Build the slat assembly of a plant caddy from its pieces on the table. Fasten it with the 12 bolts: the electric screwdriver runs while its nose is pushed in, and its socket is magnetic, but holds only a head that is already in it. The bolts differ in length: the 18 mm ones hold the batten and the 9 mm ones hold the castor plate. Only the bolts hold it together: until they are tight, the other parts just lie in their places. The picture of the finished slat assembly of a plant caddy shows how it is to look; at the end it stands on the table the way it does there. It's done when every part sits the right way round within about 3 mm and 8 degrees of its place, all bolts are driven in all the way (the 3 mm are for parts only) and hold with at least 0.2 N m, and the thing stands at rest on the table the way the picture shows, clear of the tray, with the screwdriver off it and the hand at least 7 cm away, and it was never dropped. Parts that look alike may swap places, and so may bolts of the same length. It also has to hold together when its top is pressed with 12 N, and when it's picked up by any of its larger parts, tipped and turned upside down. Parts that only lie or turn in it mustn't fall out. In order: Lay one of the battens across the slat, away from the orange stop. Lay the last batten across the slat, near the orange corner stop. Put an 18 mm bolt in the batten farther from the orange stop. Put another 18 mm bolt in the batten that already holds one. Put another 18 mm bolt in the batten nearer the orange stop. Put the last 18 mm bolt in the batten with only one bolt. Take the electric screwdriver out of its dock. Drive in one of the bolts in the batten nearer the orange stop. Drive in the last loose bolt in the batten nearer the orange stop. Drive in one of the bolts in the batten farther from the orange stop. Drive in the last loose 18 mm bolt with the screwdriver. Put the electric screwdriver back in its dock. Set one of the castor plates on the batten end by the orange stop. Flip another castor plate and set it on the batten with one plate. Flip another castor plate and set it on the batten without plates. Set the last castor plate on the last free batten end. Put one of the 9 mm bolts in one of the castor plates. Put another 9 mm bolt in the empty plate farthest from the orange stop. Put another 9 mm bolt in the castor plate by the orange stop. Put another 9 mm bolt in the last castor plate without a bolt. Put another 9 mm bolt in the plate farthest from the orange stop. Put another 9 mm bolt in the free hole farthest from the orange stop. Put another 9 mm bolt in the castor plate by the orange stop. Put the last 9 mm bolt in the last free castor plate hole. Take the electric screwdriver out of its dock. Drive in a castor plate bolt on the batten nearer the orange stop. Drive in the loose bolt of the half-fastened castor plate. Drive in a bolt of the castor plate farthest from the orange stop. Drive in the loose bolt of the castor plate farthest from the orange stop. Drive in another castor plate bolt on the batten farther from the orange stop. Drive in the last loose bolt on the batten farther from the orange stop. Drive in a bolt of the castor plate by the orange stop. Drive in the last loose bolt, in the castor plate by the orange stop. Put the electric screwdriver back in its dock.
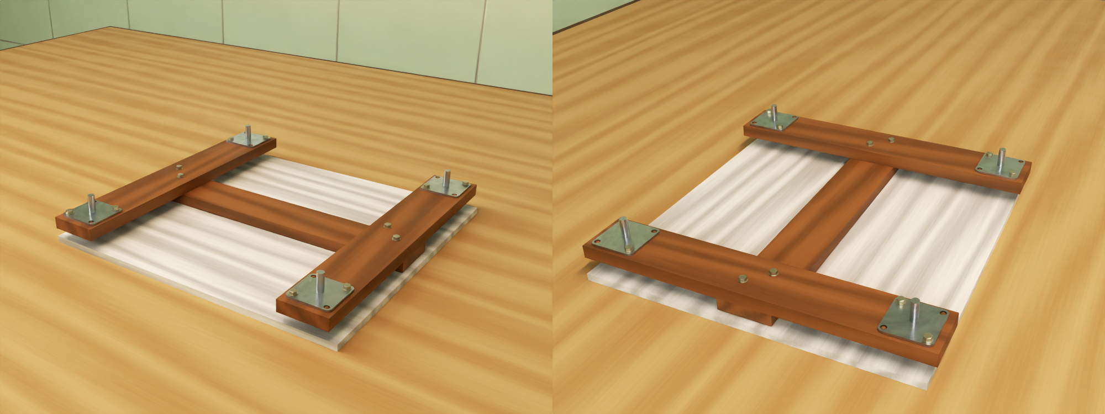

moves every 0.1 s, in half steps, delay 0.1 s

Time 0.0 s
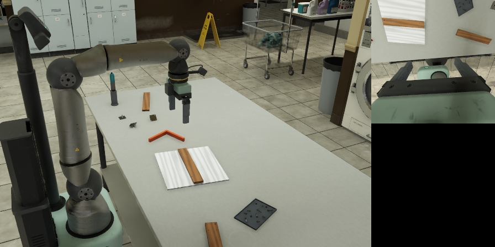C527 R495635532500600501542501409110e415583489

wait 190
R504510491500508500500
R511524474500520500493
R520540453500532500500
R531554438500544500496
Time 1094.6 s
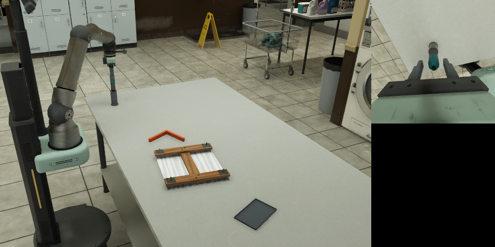C527 R388679763499600501524501403052e374598676

R501446502
R500466500
R500482500
hold
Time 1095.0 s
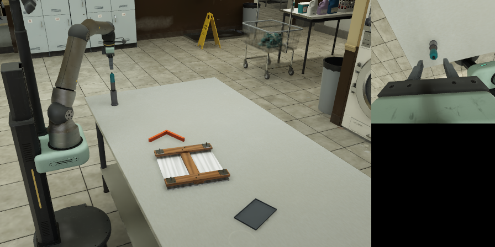C527 R388666763499600501524501403052e373597674

hold
hold
hold
hold
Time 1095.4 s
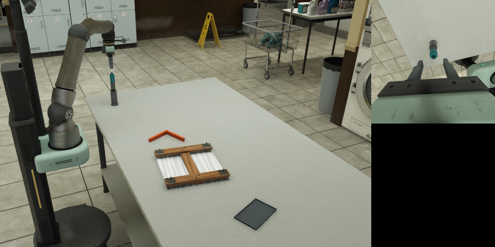C527 R388665763499600501524501403052e373597674

hold
hold
hold
hold
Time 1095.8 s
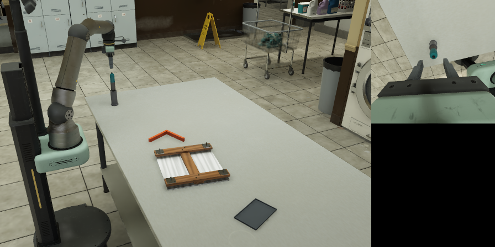C527 R388666763499600501524501403052e373597674

hold
hold
hold
hold
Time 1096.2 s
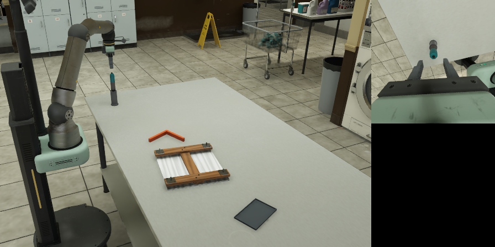C527 R388666763499600501524501403052e373597674

done
